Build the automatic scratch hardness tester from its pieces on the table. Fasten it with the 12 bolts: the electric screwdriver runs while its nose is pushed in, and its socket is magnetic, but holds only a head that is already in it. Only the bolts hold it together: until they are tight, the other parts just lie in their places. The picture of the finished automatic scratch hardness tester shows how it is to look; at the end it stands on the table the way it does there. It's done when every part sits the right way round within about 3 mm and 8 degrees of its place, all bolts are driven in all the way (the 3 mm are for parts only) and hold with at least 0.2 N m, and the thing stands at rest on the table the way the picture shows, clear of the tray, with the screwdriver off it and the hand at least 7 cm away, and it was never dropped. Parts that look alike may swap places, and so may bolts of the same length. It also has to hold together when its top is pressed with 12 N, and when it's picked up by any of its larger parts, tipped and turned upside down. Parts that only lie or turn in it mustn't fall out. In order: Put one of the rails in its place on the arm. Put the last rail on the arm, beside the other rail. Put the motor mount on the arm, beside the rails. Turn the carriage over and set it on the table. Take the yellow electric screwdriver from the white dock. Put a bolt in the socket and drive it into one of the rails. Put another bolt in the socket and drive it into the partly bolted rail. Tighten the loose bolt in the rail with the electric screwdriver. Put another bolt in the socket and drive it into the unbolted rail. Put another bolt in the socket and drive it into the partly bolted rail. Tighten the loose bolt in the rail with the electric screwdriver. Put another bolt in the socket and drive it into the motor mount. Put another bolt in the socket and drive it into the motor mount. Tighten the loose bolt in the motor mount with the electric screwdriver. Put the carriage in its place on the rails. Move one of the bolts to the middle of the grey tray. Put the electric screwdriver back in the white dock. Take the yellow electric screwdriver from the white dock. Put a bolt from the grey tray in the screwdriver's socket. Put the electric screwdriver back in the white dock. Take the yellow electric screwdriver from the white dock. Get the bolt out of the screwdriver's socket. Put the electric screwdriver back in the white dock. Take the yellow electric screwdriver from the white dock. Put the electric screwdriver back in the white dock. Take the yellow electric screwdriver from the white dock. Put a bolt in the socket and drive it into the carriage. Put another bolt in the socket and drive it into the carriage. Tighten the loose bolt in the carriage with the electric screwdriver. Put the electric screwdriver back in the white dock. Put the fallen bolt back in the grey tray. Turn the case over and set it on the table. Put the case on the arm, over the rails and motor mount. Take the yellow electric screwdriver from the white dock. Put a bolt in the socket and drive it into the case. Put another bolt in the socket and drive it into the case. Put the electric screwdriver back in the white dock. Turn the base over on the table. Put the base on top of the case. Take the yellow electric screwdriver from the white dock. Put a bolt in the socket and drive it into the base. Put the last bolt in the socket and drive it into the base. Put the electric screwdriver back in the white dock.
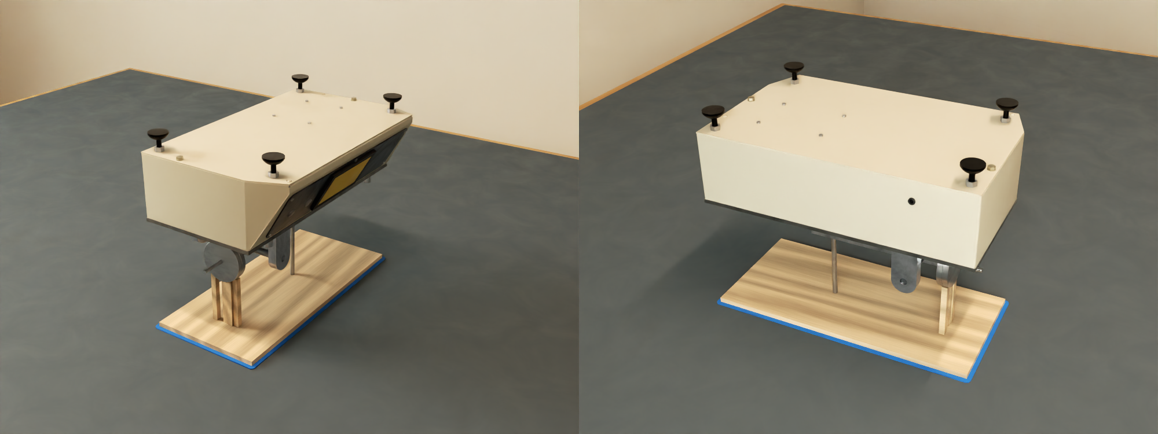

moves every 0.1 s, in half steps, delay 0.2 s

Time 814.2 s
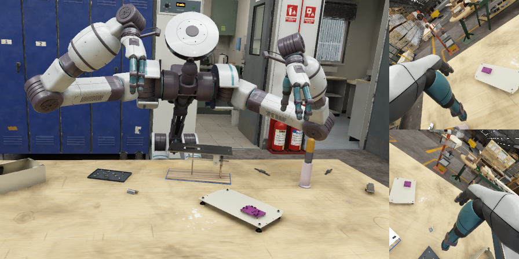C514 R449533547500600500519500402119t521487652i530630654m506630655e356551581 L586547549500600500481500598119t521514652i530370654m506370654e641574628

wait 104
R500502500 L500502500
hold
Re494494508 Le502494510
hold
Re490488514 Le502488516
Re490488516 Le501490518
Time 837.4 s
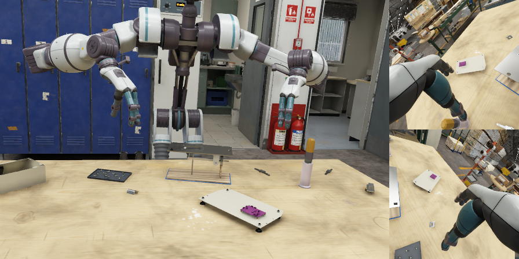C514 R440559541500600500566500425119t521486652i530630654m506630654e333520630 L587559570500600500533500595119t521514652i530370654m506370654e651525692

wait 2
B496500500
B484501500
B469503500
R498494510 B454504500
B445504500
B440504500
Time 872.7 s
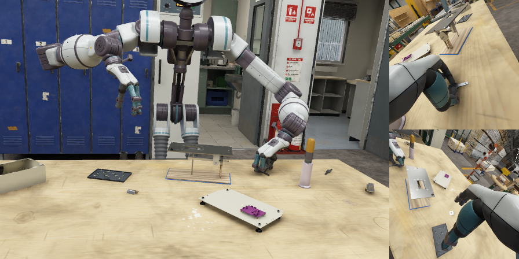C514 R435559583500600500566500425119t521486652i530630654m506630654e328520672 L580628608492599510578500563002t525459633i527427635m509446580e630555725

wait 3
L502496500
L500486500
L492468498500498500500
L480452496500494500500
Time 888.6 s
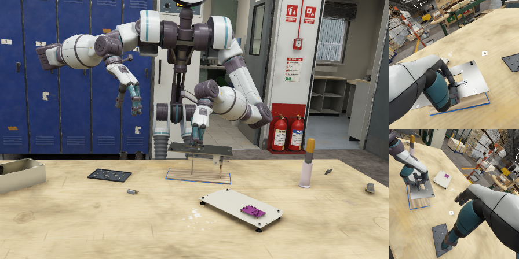C514 R435559583500600500566500425119t521486652i530630654m506630654e328520672 L502597592483599498489500599005t525460633i527425633m509444589e586582696

Li500502499
Li501504499
hold
Li500502499
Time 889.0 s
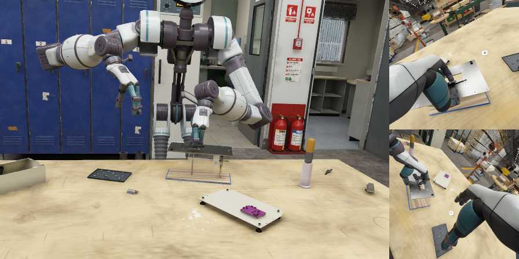C514 R435559583500600500566500425119t521486652i530630654m506630654e328520672 L502597592483599498489500599010t525462634i525418637m509445593e586582696

Li500502499
Li500502499
hold
Li500503499
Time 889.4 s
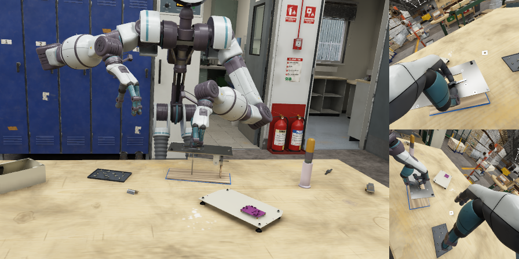C514 R435559583500600500566500425119t521486652i530630654m506630654e328520672 L502597592483599498489500599008t525461634i526421636m509445593e586582696

hold
hold
L500498500
L500494500
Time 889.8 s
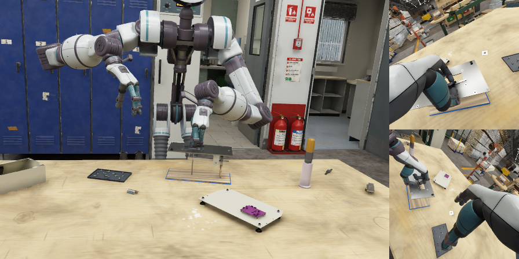C514 R435559583500600500566500425119t521486652i530630654m506630654e328520672 L502597592483599498489500599008t525461634i526421636m509445593e586582696

L502484502i501503499
L504472503
L510460502i500499500
L516454503
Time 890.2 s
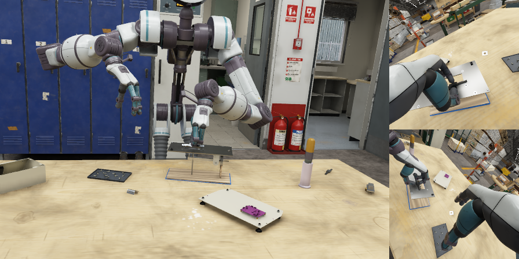C514 R435559583500600500566500425119t521486652i530630654m506630654e328520672 L502596592483599498489500599007t525461634i526424635m509445593e586582695

L520458502
L520470502e520484492
L516484503
hold
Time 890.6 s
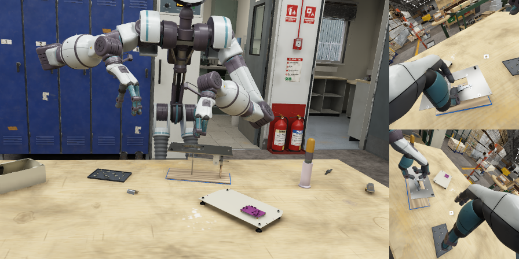C514 R435559583500600500566500425119t521486652i530630654m506630654e328520672 L505587593483599498489500599007t525461634i526423635m509445593e588580693

hold
hold
hold
hold
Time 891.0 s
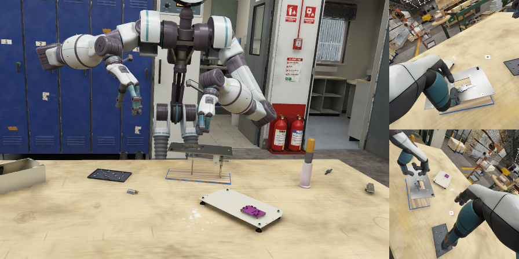C514 R435559583500600500566500425119t521486652i530630654m506630654e328520672 L507585593483599498489500599007t525461634i526423635m509445593e590578693

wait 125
L498502498t500502499i500498500
L494512497500502498500t499504499i499496500
L489524496501502496500
L483540495501500496500
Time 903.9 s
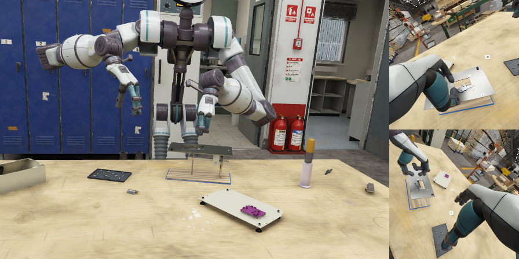C514 R435559583500600500566500425119t521486652i530630654m506630654e328520672 L506585593484599498489500599008t525462633i526422635m509445593e590578693

L479546492501500496500
L483544495501502496500
L490532498
L496520499498500498500
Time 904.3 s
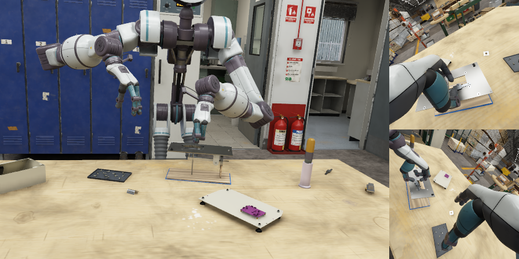C514 R435559583500600500566500425119t521486652i530630654m506630654e328520672 L503594591487599499490499599013t524465633i526419635m509445593e587580693

L498510500
hold
hold
hold
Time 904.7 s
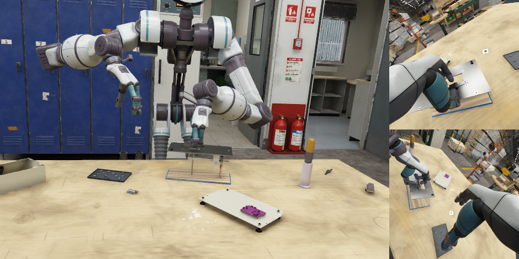C514 R435559583500600500566500425119t521486652i530630654m506630654e328520672 L502597591488599499490500600013t524465633i526419635m509445593e586581694

Lt500497500i500504500
Lt501496500i501505500
hold
Lt500497500i500505500
Li500505500
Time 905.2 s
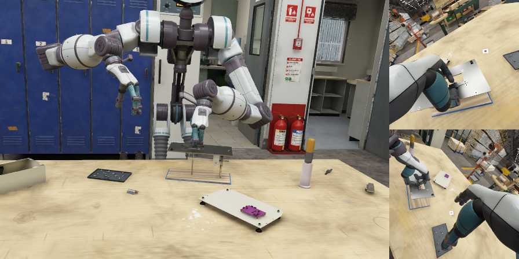C514 R435559583500600500566500425119t521486652i530630654m506630654e328520672 L502597591488599499490500600008t524462633i526422635m509445593e586581694

hold
Lt500501500i500502500
Lt500499499i500502499m500500499
Lt501496499i501504498m500501496
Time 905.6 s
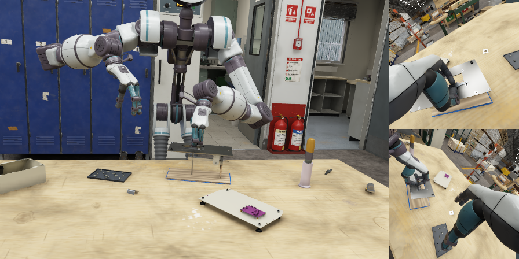C514 R435559583500600500566500425119t521486652i530630654m506630654e328520672 L502597591488599499490500600004t524461633i527427635m509445593e586581694

Lt501493498i501507497
Lm500500496
Lm500500496
Lt500492497m500500496
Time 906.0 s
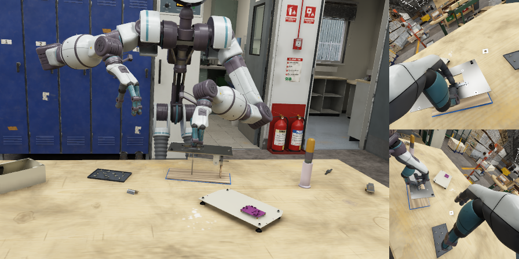C514 R435559583500600500566500425119t521486652i530630654m506630654e328520672 L502597591488599499490500600003t524460633i527428635m509446589e586581694

Lm500500496
Lm500500496
Lt501493497m500500496
Lm500500496
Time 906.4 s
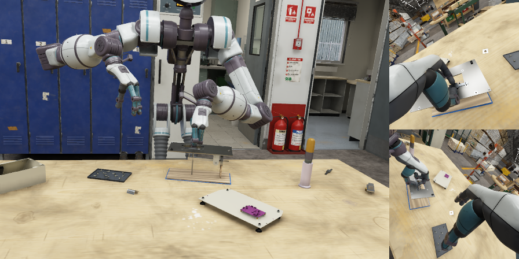C514 R435559583500600500566500425119t521486652i530630654m506630654e328520672 L502597591488599499490500600003t524460633i527428635m509446584e586581694

hold
Lm500499498
Lm500499498
hold
Lm500499499
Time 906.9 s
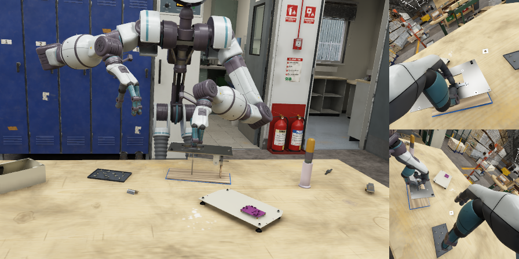C514 R435559583500600500566500425119t521486652i530630654m506630654e328520672 L502597591488599499490500600004t524460633i527428635m509445579e586581694

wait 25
Lt501492497
hold
hold
hold
hold
hold
hold
hold
L500502502
L499502504500498500500
L499502506
Li501507497
L499500504
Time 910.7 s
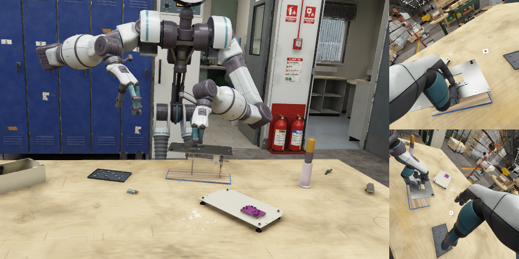C514 R435559583500600500566500425119t521486652i530630654m506630654e328520672 L502597592488599499489500599002t524459633i527428635m509444578e586581694

hold
L500502500500498500500t500495498i501505498
Lt500498499i500501499m500500501
Lt500501500i500499500
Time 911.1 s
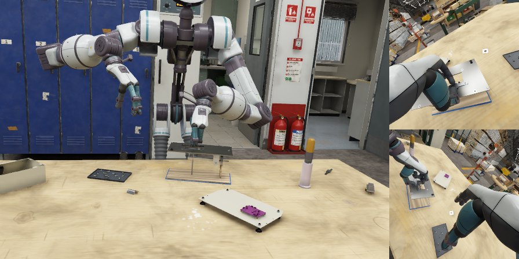C514 R435559583500600500566500425119t521486652i530630654m506630654e328520672 L502597592488599499489500599002t524459633i527429635m509444578e586581694

hold
Lt500502500i500498500
Li500498500
Lt500504500i499496500
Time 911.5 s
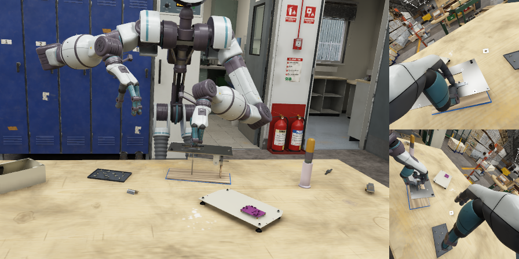C514 R435559583500600500566500425119t521486652i530630654m506630654e328520672 L502597592488599499489500599003t524460633i527428635m509444579e585582694

Lt500507500i499492500m500501504
Lt500506500i499492500m500501507
Lt500503500m500500507
Lt500499500m500500507
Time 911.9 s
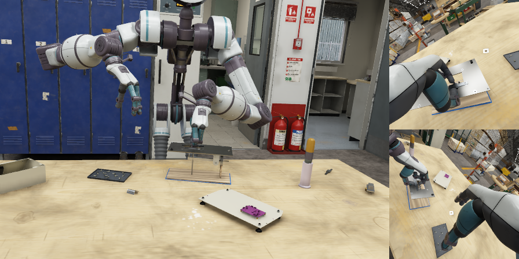C514 R435559583500600500566500425119t521486652i530630654m506630654e328520672 L502597592488599499489500599011t524465633i526422635m509445581e585582694

Lm500500506
Lm500501506
hold
hold
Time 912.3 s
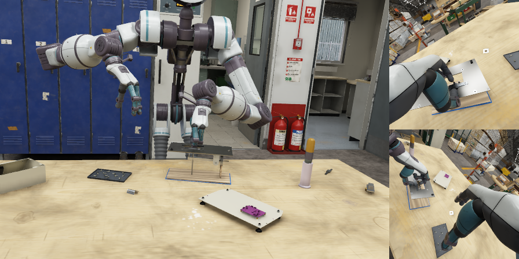C514 R435559583500600500566500425119t521486652i530630654m506630654e328520672 L502597592488599499489500599013t524465633i526418635m509445590e585582694

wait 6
L500496500
L502488500
L504474501
L508462502
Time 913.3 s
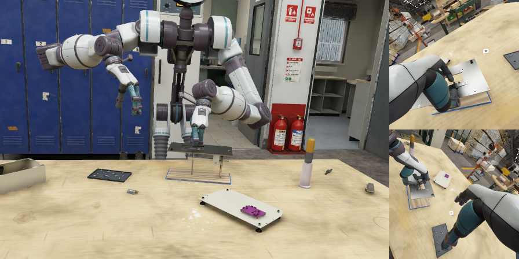C514 R435559583500600500566500425119t521486652i530630654m506630654e328520672 L502597592488599499489500599013t524465633i526418635m509446593e585582694

L512456502e514484482
L516456503
L520466502
L516478501
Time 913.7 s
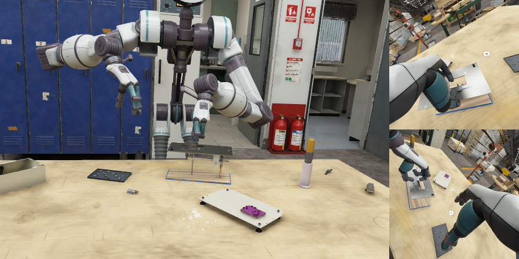C514 R435559583500600500566500425119t521486652i530630654m506630654e328520672 L503590593488599498489500599013t524465633i526418635m509446593e587580692

L510492502
L504498501
hold
hold
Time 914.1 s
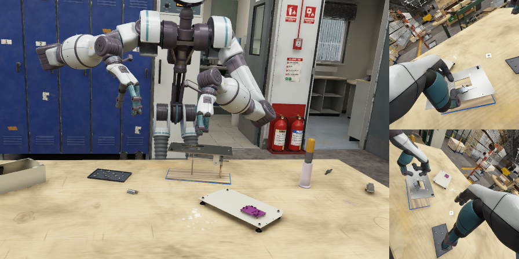C514 R435559583500600500566500425119t521486652i530630654m506630654e328520672 L507585593488599498489500599013t524465633i526418635m509446593e589578691

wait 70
L502500500
L512502502500498500500
L527506505500496500500
L553512512500492500500
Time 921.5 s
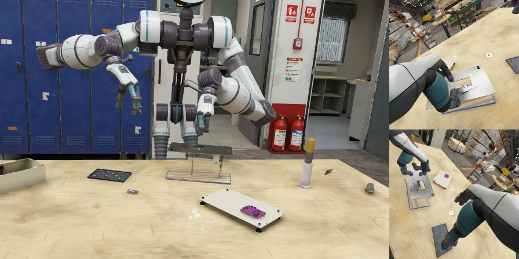C514 R435559583500600500566500425119t521486652i530630654m506630654e328521672 L507585593488599499488500599013t524465633i526418635m509446593e589578691

L574516518500488500500
L590520521500484500500e554492559
L596520521500484500500
L600520521500484500500
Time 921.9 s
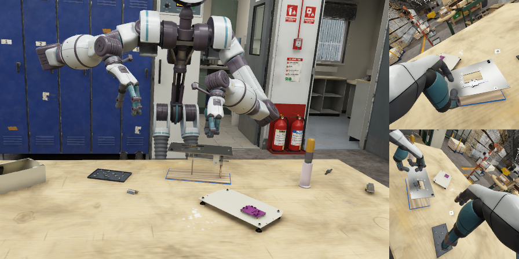C514 R435559583500600500566500425119t521486652i530630654m506630654e328520672 L519588596488599498482500598013t524465633i526418635m509446593e595578698

L603520524500482500500
L603520524500482500500e556480566
L604520522500484500500
L602520520500484500500
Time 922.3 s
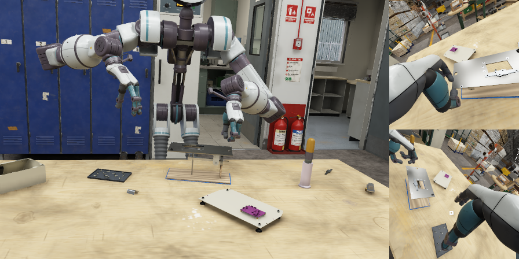C514 R435559583500600500566500425119t521486652i530630654m506630654e328520672 L541592601488599496469500595013t524465633i526418635m509446593e607575712

L602518520500482498500
L600520521500482498500
L599520523500482500500e541466561
L599520525500484500500
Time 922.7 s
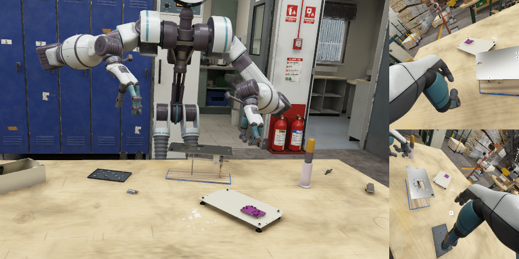C514 R435559583500600500566500425119t521486652i530630654m506630654e328520672 L562596605489599495458500591013t524465633i526418635m509446593e617570726

L601518524500484498500
L601520524500482500500
L600518519500482500500
L598520519500484500500e528464542
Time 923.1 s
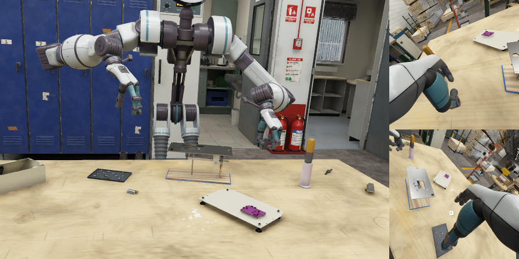C514 R435559583500600500566500425119t521486652i530630654m506630654e328520672 L584600610489599493447500585013t524465633i526418635m509446593e625563738

L600522519500484498500
L601524524500482498500
L601526526500482500500
L601524524500484500500
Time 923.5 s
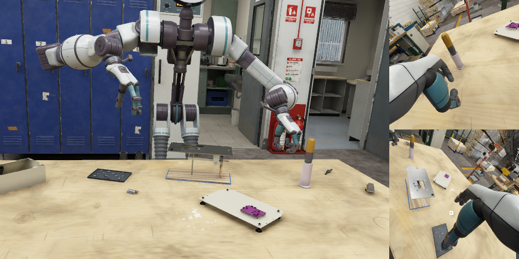C514 R435559583500600500566500425119t521486652i530630654m506630654e328520672 L605604614490599492437499578013t524465633i526418635m509446593e631556748

L602522522500484498500e517468530
L601520524500482498500
L601518524500482498500
L601520526500482500500
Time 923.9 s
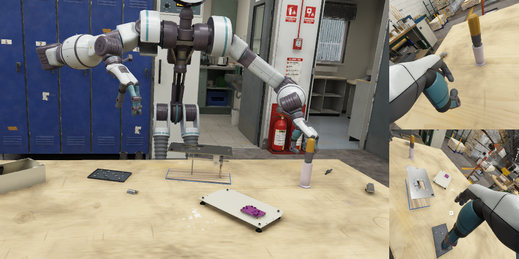C514 R435559583500600500566500425119t521486652i530630654m506630654e328520672 L627609619491599491428499569013t524465633i526418635m509446593e635550756

L603516524498482498500e513476519
L599516523498484498500
L590516521500486500500
L566514517500488500500
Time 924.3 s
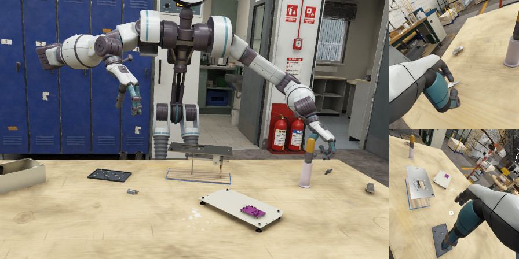C514 R435559583500600500566500425119t521486652i530630654m506630654e328520672 L649613624492599490419500559013t524465633i526418635m509446593e637544760

L543508510500492498500
L519506506500496498500
hold
hold
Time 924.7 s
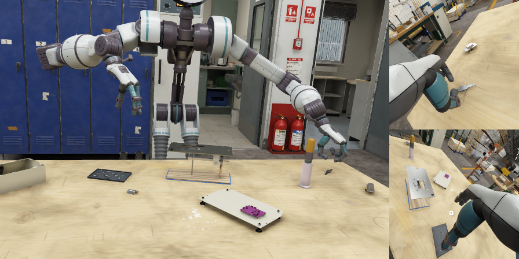C514 R435559583500600500566500425119t521486652i530630654m506630654e328520672 L661616627492599490415499553013t524465633i526418635m509446593e638543762

hold
hold
hold
hold
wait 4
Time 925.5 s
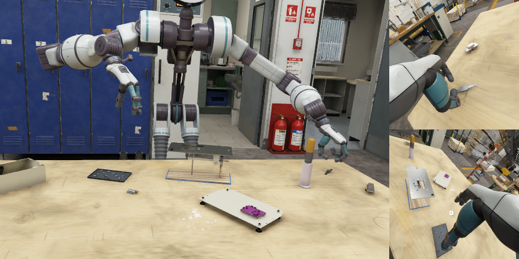C514 R435559583500600500566500425119t521486652i530630654m506630654e328520672 L661616627493599489415500553013t524465633i526418635m509446593e638543762

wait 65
L500502498
L497512493
L492524488
L489536482500502500500
L488542477
L491540482500502500500
